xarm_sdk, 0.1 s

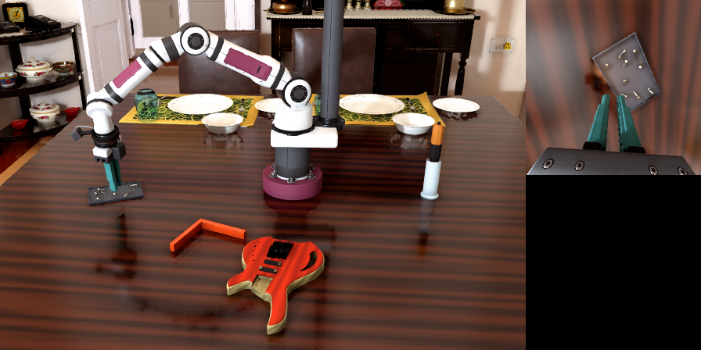R 116 -477 816, -21 -2 -98, -95 24 20, 12. Camera 1430 4 1467, -90 -6 -42, -6 100 -1
arm.set_servo_cartesian([116.4, -477.1, 816.3, 168.5, -4.0, -103.3])
arm.set_gripper_position(129)

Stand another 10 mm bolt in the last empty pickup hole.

arm.set_servo_cartesian([92.2, -496.5, 805.4, 170.1, -1.2, -103.4])
